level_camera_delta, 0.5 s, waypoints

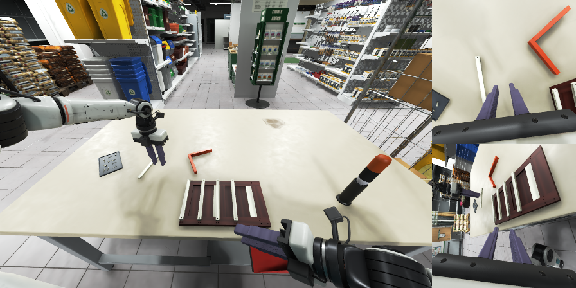R 72 424 155, -70 57 43, 51 82 -26, 30. L -259 469 471, 1 100 -1, 98 -1 -21, 30. Base. Head 16 38. Camera 526, 0 61 79, 100 0 0

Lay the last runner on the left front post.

R500500500 L437519530501504501500 B500500500
